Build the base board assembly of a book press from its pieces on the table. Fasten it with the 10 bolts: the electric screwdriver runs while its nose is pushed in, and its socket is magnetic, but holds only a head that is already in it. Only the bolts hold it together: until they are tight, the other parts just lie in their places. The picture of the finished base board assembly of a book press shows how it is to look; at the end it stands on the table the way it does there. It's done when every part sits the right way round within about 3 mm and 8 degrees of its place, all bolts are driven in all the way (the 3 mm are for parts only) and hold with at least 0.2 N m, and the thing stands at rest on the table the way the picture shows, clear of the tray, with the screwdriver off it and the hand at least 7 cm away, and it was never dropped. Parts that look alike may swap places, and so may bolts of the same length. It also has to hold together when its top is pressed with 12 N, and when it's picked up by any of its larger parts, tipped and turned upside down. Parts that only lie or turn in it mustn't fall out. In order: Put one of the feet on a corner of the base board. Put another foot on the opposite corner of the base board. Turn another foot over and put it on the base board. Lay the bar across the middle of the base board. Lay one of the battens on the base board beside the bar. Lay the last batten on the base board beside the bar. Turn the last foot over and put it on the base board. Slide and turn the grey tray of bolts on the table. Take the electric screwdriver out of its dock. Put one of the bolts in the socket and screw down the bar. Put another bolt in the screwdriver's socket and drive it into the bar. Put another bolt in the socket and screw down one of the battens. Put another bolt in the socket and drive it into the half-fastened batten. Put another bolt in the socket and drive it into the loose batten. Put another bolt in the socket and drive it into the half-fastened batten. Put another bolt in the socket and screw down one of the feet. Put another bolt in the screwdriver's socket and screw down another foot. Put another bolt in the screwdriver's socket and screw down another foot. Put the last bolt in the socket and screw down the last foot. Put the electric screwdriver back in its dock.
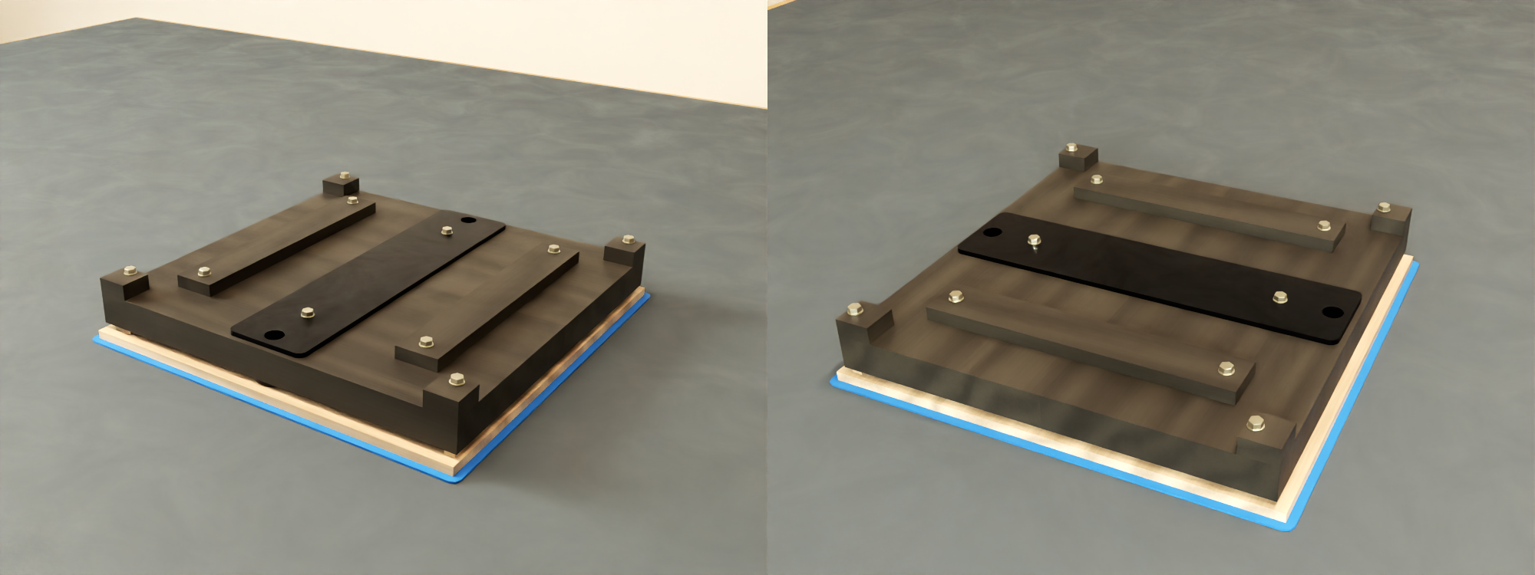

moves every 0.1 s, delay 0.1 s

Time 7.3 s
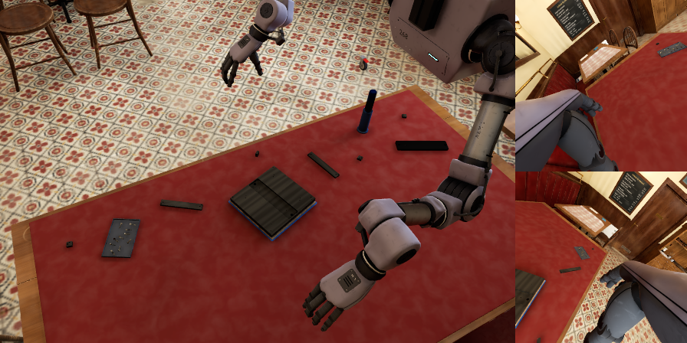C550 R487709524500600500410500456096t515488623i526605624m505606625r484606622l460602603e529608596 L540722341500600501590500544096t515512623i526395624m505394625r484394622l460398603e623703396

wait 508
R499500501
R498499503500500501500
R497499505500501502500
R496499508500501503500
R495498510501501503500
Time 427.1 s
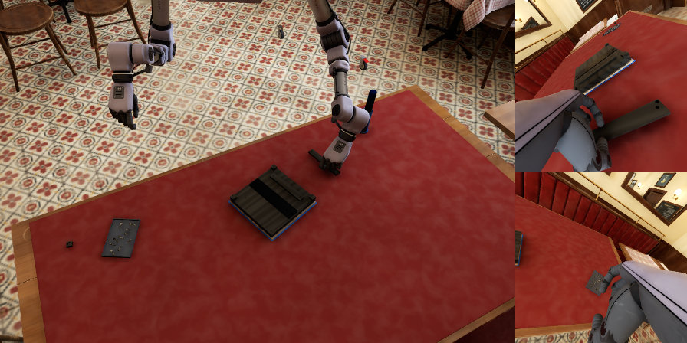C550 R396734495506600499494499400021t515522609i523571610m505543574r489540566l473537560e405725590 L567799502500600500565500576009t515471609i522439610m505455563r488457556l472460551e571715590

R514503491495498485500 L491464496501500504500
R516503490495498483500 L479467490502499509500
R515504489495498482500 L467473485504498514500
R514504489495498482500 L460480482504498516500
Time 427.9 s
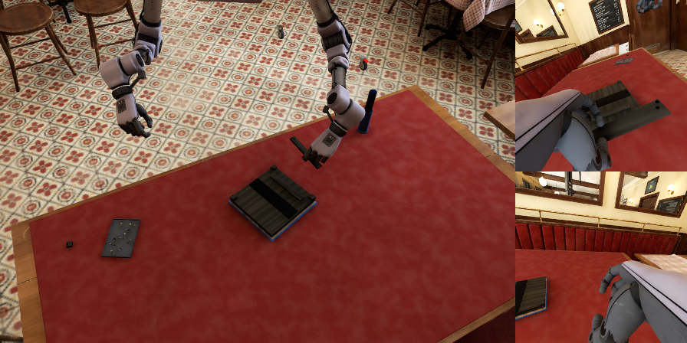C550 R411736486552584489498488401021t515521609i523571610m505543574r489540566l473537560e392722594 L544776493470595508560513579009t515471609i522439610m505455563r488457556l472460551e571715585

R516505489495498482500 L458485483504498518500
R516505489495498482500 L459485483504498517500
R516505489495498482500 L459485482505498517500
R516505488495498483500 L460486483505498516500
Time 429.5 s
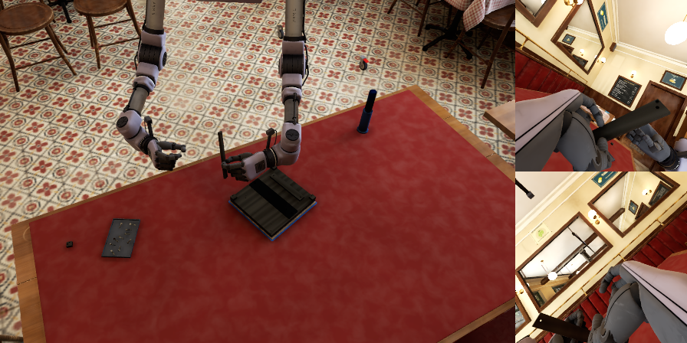C550 R439742467599499487487468406021t515521609i523571610m505543574r489540566l473537560e401720568 L470749463404522516523534591009t515471609i522439610m505455563r488457556l472460551e528718550

R504501498499499497500 L487496495502499505500
L495499498
R501501500500500499500
hold
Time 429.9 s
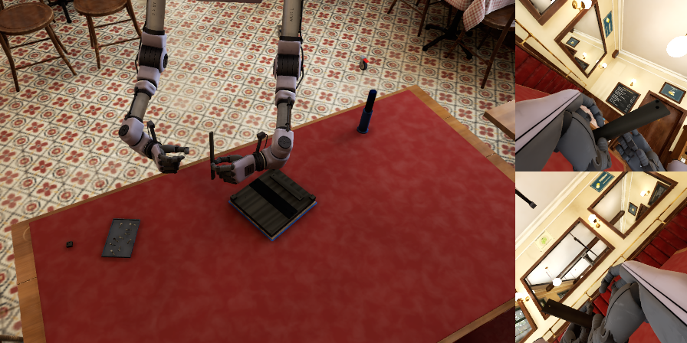C550 R442742466599491488486467407021t515521609i523571610m505543574r489540566l473537560e402719564 L462746460402511515518533593009t515471609i522439610m505455563r488457556l472460551e524715546

R500500500
hold
B500502501
B501510508
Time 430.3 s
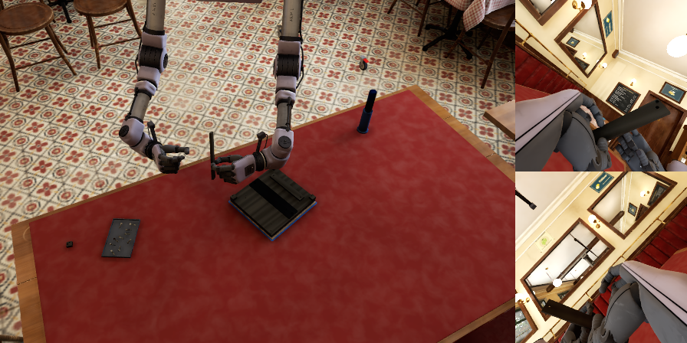C550 R442742466599490488485467407021t515521609i523571610m505543574r489540566l473537560e403718563 L462746460402511515518533593009t515471609i522439610m505455563r488457556l472460551e524715546

B503523519
R504500499500500500500 B505537530
B506549538
B506556543
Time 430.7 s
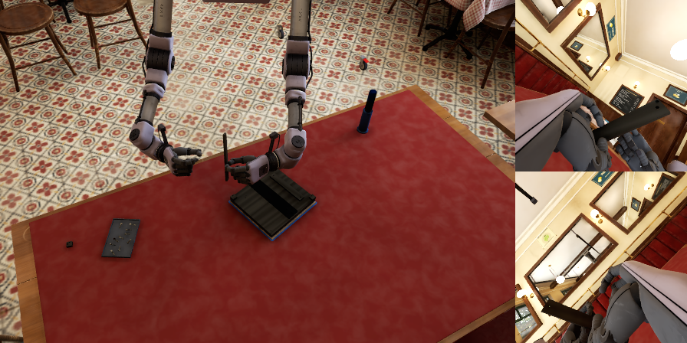C550 R457742462599491493490467406021t515521609i523571610m505543574r489540566l473537560e413718558 L478746458401511510513533593009t515471609i522439610m505455563r488457556l472460551e536715547

B506559546
B505556545
B505551541
B504543533
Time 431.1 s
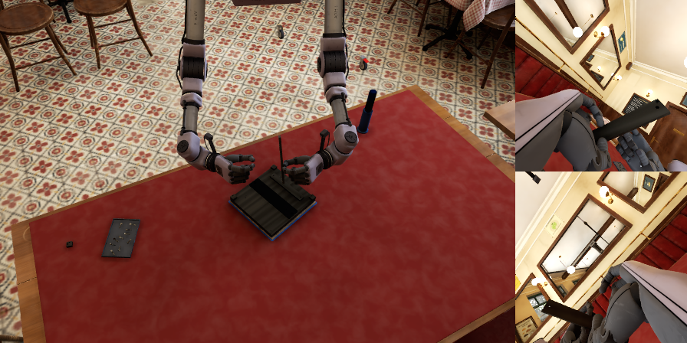C550 R502742458599490507503467406021t515521609i523571610m505543574r489540566l473537560e445718547 L523746456401511497501533594009t515471609i522439610m505455563r488457556l472460551e568715552

B503530524
B502516513
B502507507
B505512510
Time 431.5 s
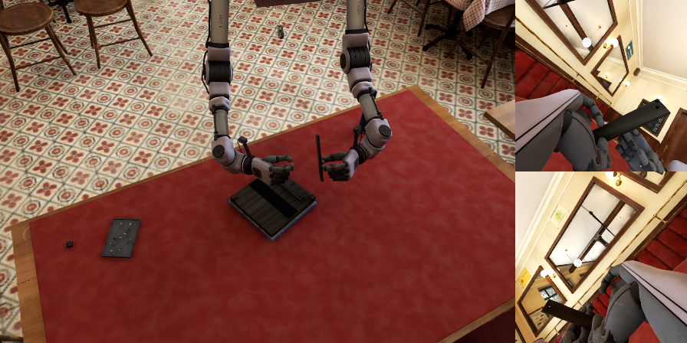C550 R528742458598490514510467406021t515521609i523571610m505543574r489540566l473537560e463719542 L549746458401511489493533594009t515471609i522439610m505455563r488457556l472460551e585715557

B511525521
B516538532
B519548540
B520554545
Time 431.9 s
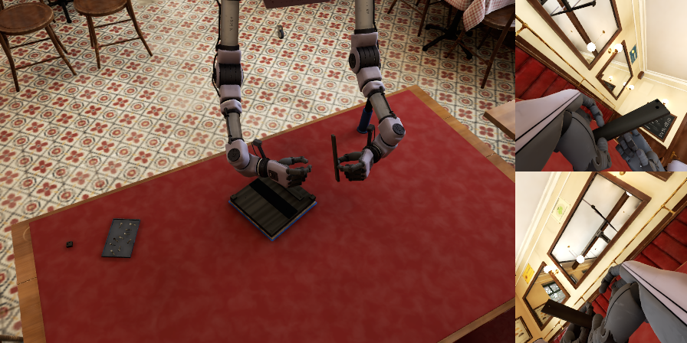C550 R545742457597491520516467407021t515521609i523571610m505543574r489540566l473537560e477719537 L566746458402511483487533593009t515471609i522439610m505455563r488457556l472460551e598715559

Lt505478488 B520555546
B520553545
B518546539
B514537531
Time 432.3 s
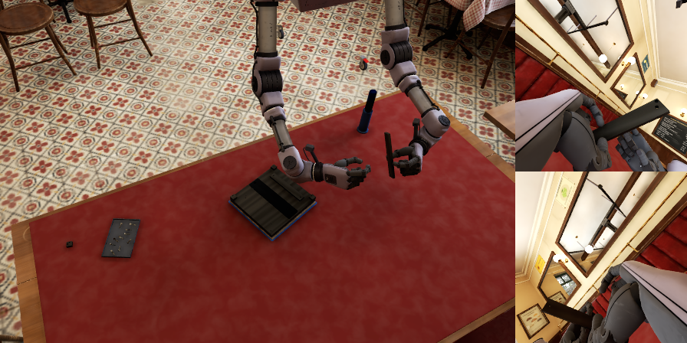C550 R590742458594490533529467410021t515521609i523571610m505543574r489540566l473537560e510718528 L610746462405511470475533591009t515471609i522439610m505455563r488457556l472460551e627715567

B509524520
B504510509
hold
hold
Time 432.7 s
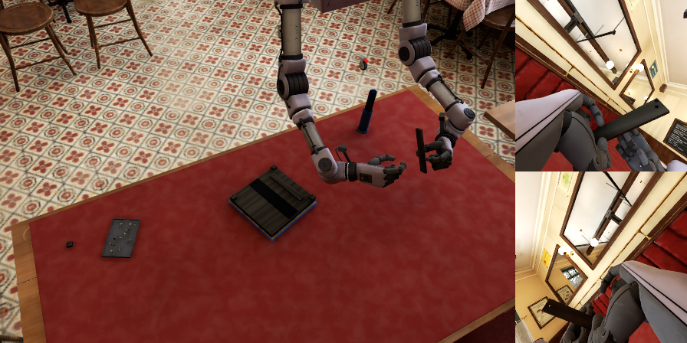C550 R612742461591490540535467412021t515521609i523571610m505543574r489540566l473537560e527718525 L632746466408511464469533589009t515471609i522439610m505455563r488457556l472460551e641715572

hold
hold
hold
hold
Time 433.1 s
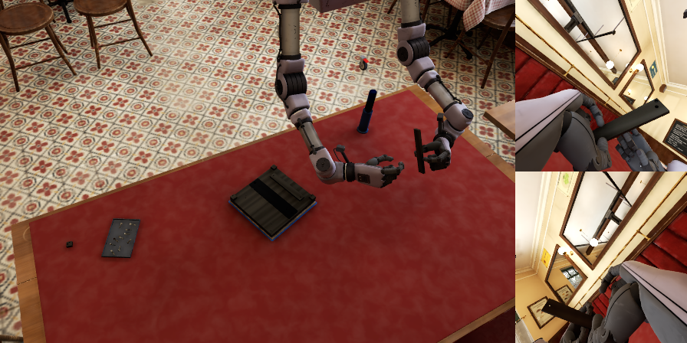C550 R610742460591491539534467412021t515521609i523571610m505543574r489540566l473537560e526719525 L630746466407511464469533589009t515471609i522439610m505455563r488457556l472460551e641715571

hold
hold
hold
hold
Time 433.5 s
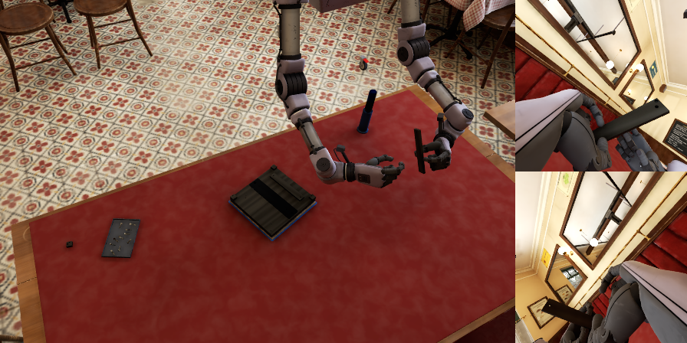C550 R610742460591491539535467412021t515521609i523571610m505543574r489540566l473537560e527719525 L630746466407511464469533589009t515471609i522439610m505455563r488457556l472460551e641715571

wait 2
R502501500
R505503501
R512504503
R518504505
R517503505
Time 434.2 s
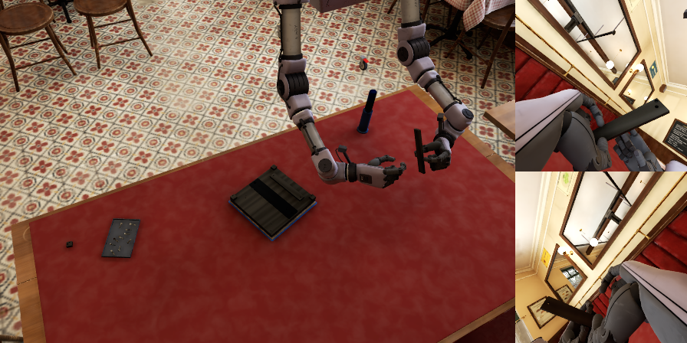C550 R613743461591491539534467412021t515521609i523571610m505543574r489540566l473537560e529718525 L630746466407511464469533589009t515471609i522439610m505455563r488457556l472460551e641715571

R511503504
R505502502
hold
hold
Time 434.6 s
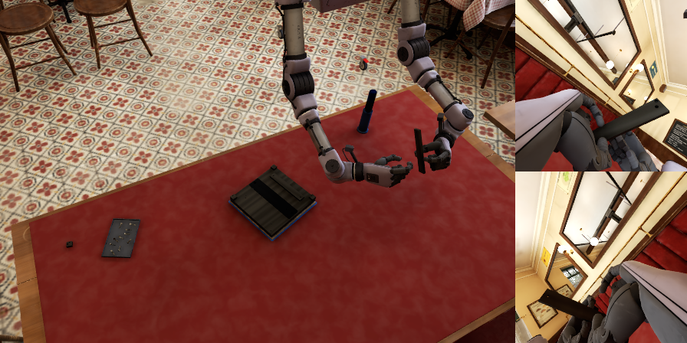C550 R618744463591491539535467412021t515521609i523571610m505543574r489540566l473537560e533718524 L630746466407511464469533589009t515471609i522439610m505455563r488457556l472460551e641715571

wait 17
Li499520487
hold
hold
hold
hold
hold
hold
hold
hold
hold
hold
hold
hold
R502498501
R507496504
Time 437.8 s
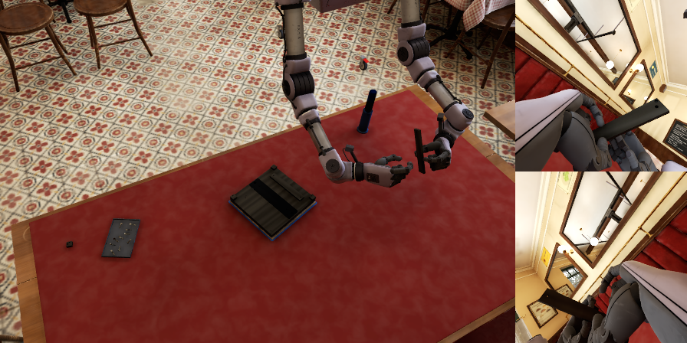C550 R618744463591491539535467412021t515521609i523571610m505543574r489540566l473537560e533718525 L630746466407511464469533589009t515471609i522439610m505455563r488457556l472460551e641715571

R512494507500499500500
R515493508499498501500
R515493508
R513494507
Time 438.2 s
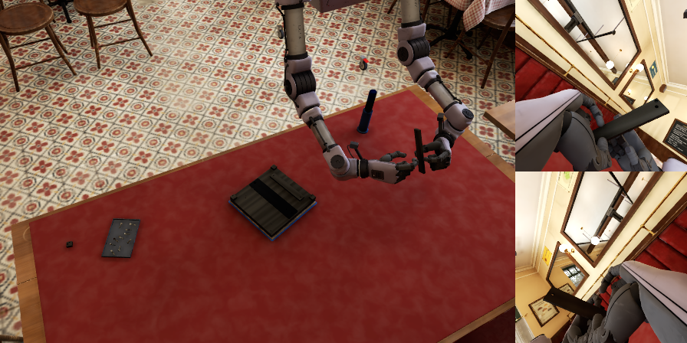C550 R622742465591491541536467413021t515521609i523571610m505543574r489540566l473537560e535719527 L630746466407511464469533589009t515471609i522439610m505455563r488457556l472460551e641715571

R510496506
R509497505
R508499504
R507500503
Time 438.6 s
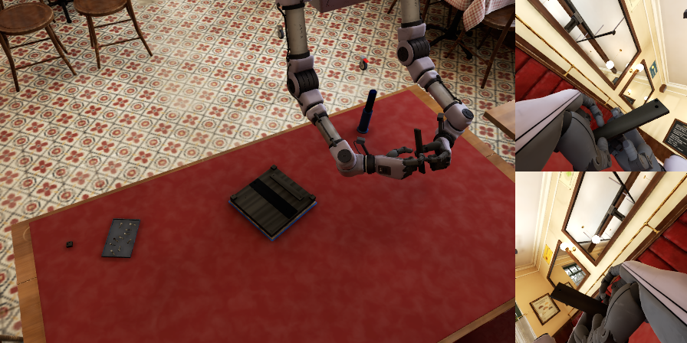C550 R627740468591492541536467413021t515521609i523571610m505543574r489540566l473537560e537720531 L630746466407511464469533589009t515471609i522439610m505455563r488457556l472460551e641715571

R505500502
R504499501
R502499501t500504500i499496500
Rt500506500i499494500
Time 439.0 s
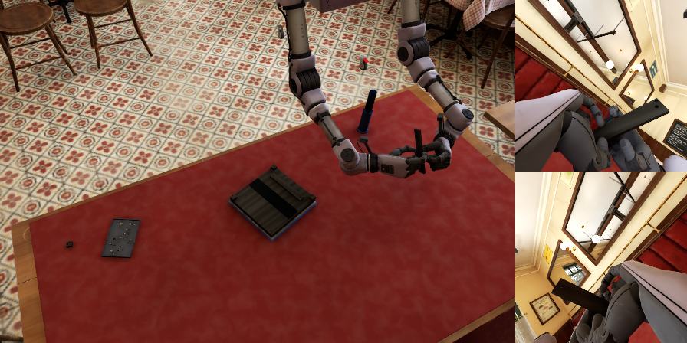C550 R630740469591492541536467413021t515521609i523571610m505543574r489540566l473537560e539719531 L630746466407511464469533589009t515471609i522439610m505455563r488457556l472460551e641715571

hold
Rt500502500i499494500
Rt500499500i499494500
Rt500496499i499494499
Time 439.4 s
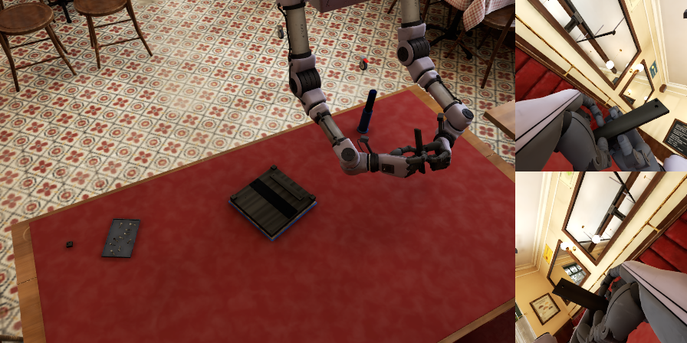C550 R630740469591492541536467413012t515527609i522565610m505543574r489540566l473537560e539720531 L630746466407511464469533589009t515471609i522439610m505455563r488457556l472460551e641715571

Rt500498499i500499499
Rt501506498i500494497m500500499r500500499l500500499
Rt501513496i499489493m500500497r500500497l500500497
R500500500t502517494i499485491 L500500500
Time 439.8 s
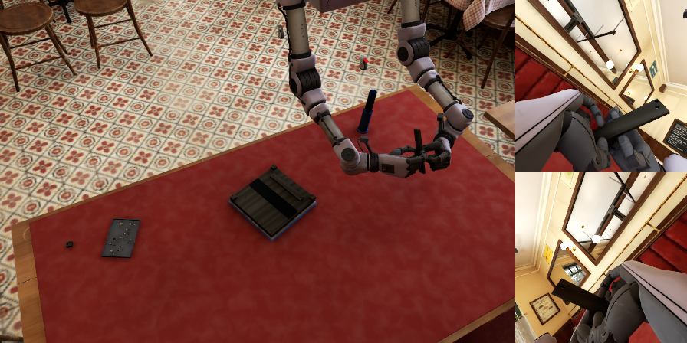C550 R630740469591492541536467413011t515526608i522560609m505543574r489540566l473537559e539720531 L630746466407511464469533589009t515471609i522439610m505455563r488457556l472460551e641715571

Rm500500497r500500497l500500497
Rt502517494i499484491m500500497r500500497l500500498 Lt505479488
Rm500500497r500500497l500500498
Rt502516493m500500497r500500497l500500498
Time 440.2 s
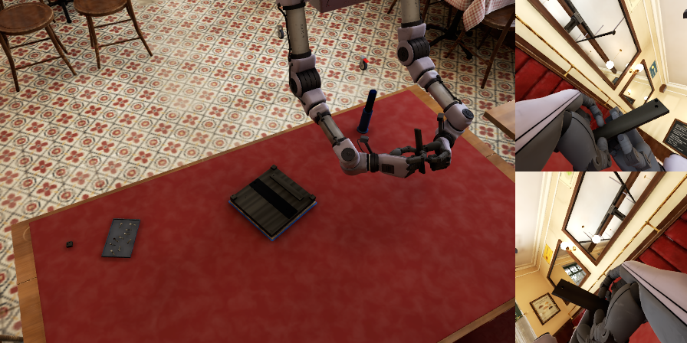C550 R630740469591492541536467413009t515528608i522561610m505544570r489540562l473537556e539720531 L630746466407511464469533589009t515471609i522439610m505455563r488457556l472460551e641715571

Rm500500497r500501497l500501498
Rm500500497l500501498
Rm500500497r500501498l500501498
Rr500501498
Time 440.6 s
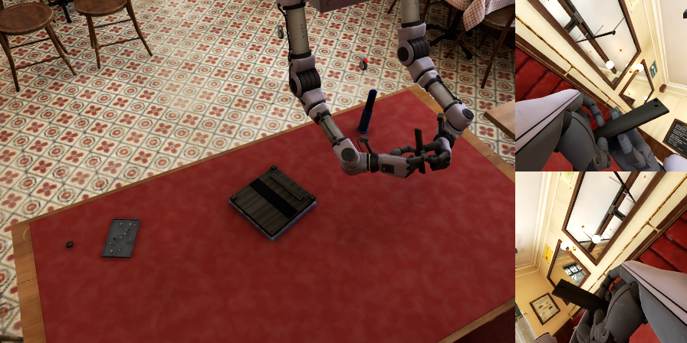C550 R630740469591492541536467413009t515528608i522560610m505544566r488541558l473538553e539720531 L630746466407511464469533589009t515471609i522439610m505455563r488457556l472460551e641715571

Rm500501498l500501499
Rr500501499
Rm500501499l500501499
Rl500501499
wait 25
Lt506479488
hold
hold
hold
hold
hold
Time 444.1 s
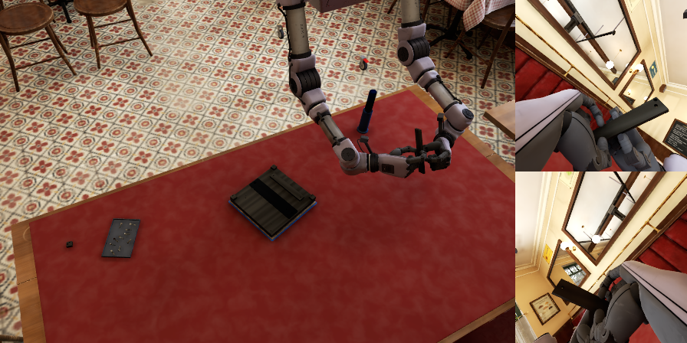C550 R630740469591492541536467413010t515528608i522560610m505545563r488543556l472540551e539720531 L630746466407511464469533589009t515471609i522439610m505455563r488457556l472460551e641715571

hold
hold
hold
Ri499483490
hold
hold
hold
hold
hold
hold
Li498521486
hold
hold
hold
hold
hold
hold
hold
Lt505479489
hold
hold
hold
hold
hold
hold
hold
hold
hold
hold
hold
hold
hold
hold
hold
hold
hold
hold
hold
Ri499483489
Rt502516493
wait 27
Rt501513495i499486492
Rt501505498i500494497
Rt500499500i500501500
hold
Rt500499500i500501500
Rt500498500i500501500
Rt500497500i500503500
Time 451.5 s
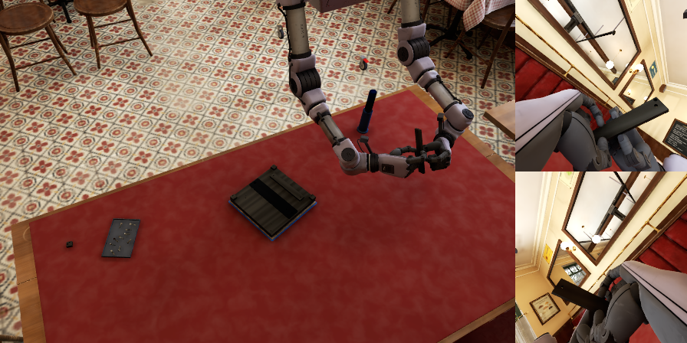C550 R630740469591492541536467413011t515527608i522562610m505545563r488543556l472540551e539720531 L630746466407511464469533589009t515471609i522439610m505455563r488457556l472460551e641715571

Rt500493500i501508499m500499503r500499502l500499502
Rt500496500m500499507r500499505l501498505
Rt500499500m500498507r500499505l501498506
Rt500503500i500501500m500500506r500499506l500499505
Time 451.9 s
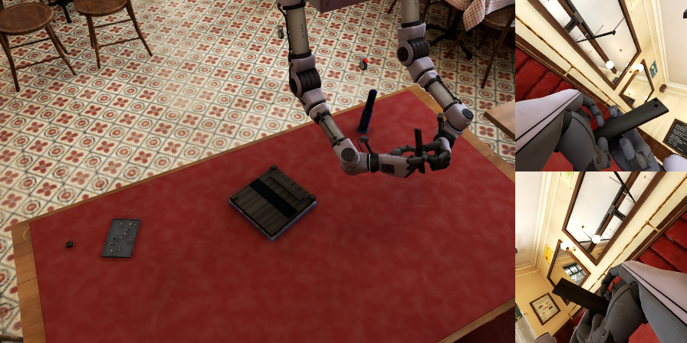C550 R630740469591492541536467413020t515521608i523569610m505544568r488542559l473538554e539720531 L630746466407511464469533589009t515471609i522439610m505455563r488457556l472460551e641715571

R501501500500501500500m500500504r500499505l500500504
R501501501500502501500i500499500m500501503r500499504
Rm500500502
Ri500499500
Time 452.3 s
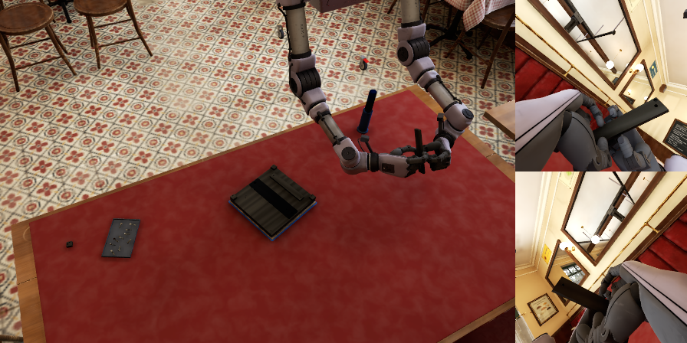C550 R630740469592492540535467412018t515524608i523569610m505544573r489540565l473538559e539720532 L630746466407511464469533589009t515471609i522439610m505455563r488457556l472460551e641715571

Rt500503500i500496500m500500501
Rt500504500i499495500
Ri499495500
Rt500503500i499495500
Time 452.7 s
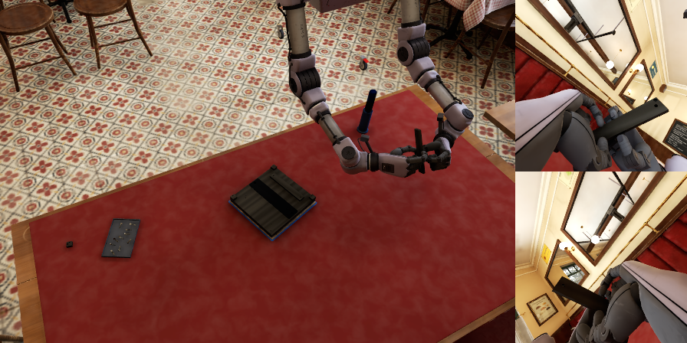C550 R630740469592492540535467412012t515527608i522565610m505544574r489540566l473538559e539720533 L630746466407511464469533589009t515471609i522439610m505455563r488457556l472460551e641715571

Rt500497500i499495500
Rt500500499i500498499
Rt501507497i500493496m500500498r500500498l500500499
Rt502514495i499488493m500500497r500500497l500500497
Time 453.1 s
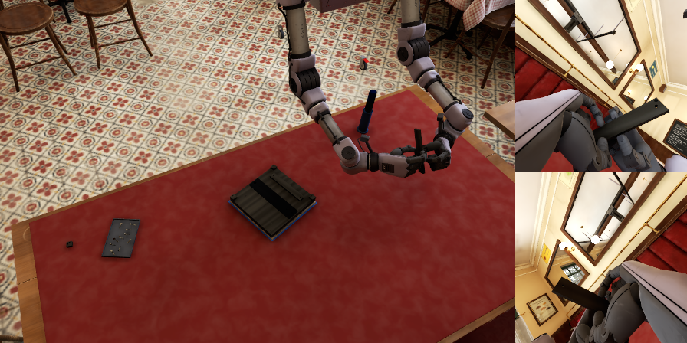C550 R630740469592492539535467412012t515526608i522561610m505544574r489540566l473538559e539720532 L630746466407511464469533589009t515471609i522439610m505455563r488457556l472460551e641715572

Rt502515494i499486492m500500497r500500497
Rt502516494i499484491m500500497r500500497l500500498
Rt502517494m500500497r500500497l500500498
Rm500500497r500500497l500500498
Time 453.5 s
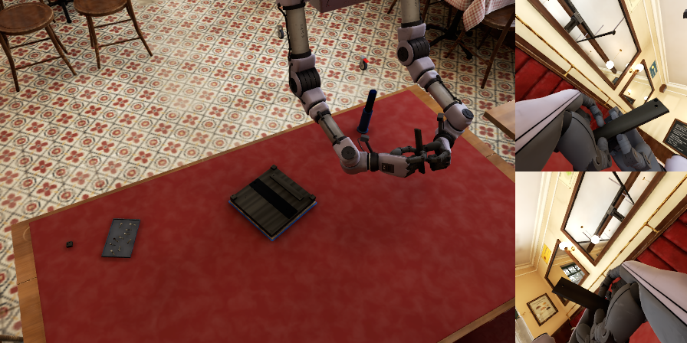C550 R630740469592492540535467412009t515528608i522561610m505544570r489540562l473538556e539720533 L630746466407511464469533589009t515471609i522439610m505455563r488457556l472460551e641715571

Rm500500497r500501497l500500498
Rm500500497r500501497l500501498
Rm500500497l500501498
Rm500500497r500501498l500501498
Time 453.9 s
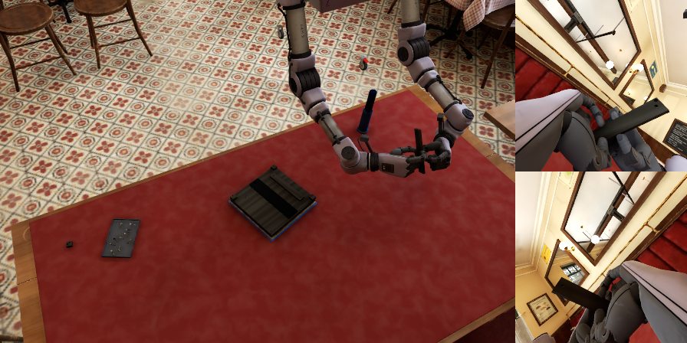C550 R630740469592493540535467412009t515529608i522561610m505544566r488541558l473539553e539720533 L630746466407511464469533589009t515471609i522439610m505455563r488457556l472460551e641715571

Rl500501498
Rm500501498r500501499
Rr500501499l500501499
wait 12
Lt506479489
hold
hold
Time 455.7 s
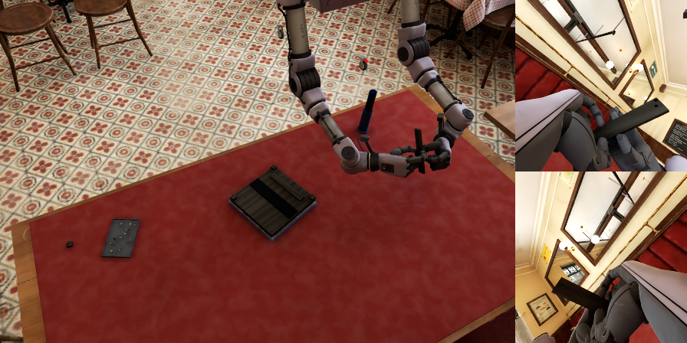C550 R630740469592493540535467412009t515529608i522561610m505545563r488543555l472540551e539720533 L630746466407511464469533589009t515471609i522439610m505455563r488457556l472460551e641715571

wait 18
Lt505479489
hold
hold
hold
hold
hold
hold
Li498521485
hold
hold
hold
hold
Rt503516493
hold
hold
hold
hold
hold
hold
hold
hold
Lt505481490i499519487
Lt502491496i499509495
Lt500501500i500501500
Li500499500
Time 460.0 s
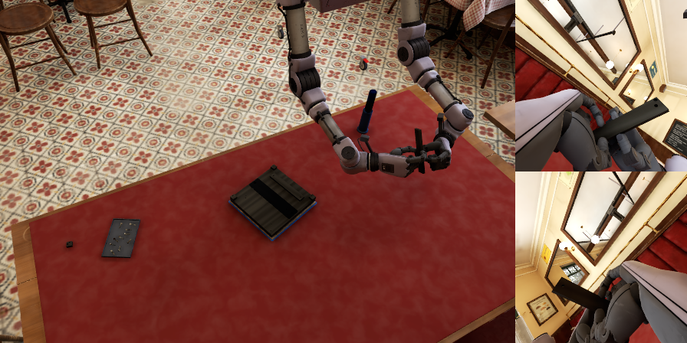C550 R630740469592493540535467412009t515529608i522561610m505545563r488543555l472540551e539720533 L630746466407511464469533589009t515471609i522439610m505455563r488457556l472460551e641715571

Lt500501500
R501500500 Lt500501500i500498500
Lt500503500i500497500
Lt500507500i500494500m500500502r500501502l500501501
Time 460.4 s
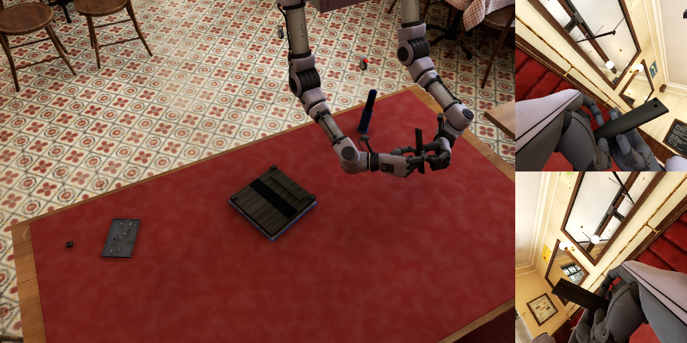C550 R630740469592493539535467412009t515529608i522561610m505545563r488543555l472540551e539720533 L630746466407511464469533589011t515472609i522438610m505455563r488457556l472460551e641715571

Lt501507500i501492500m500501506r500501505l500501504
Lt500503500i500495500m500502507r500503506l500501504
Lm500501507r500502506l500501505
L504499502t500499500m500500505r500501505l500501504
